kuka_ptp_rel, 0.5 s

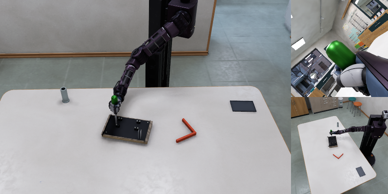R joints -48 33 68 49 30 32 116, -26 -773 206, 83 -55 9, -56 -82 13, 0, tips 29 54 86, 17 31 57, 5 30 57, -8 26 54, -18 26 51. Torso joints 688. Base. Camera 568 -1790 1328, -30 69 -66, 91 41 1

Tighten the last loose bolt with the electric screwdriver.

PTP_REL {A1 1.36, A2 -1.43, A3 1.08, A4 4.42, A5 0.14, A6 -3.24, A7 -2.86}
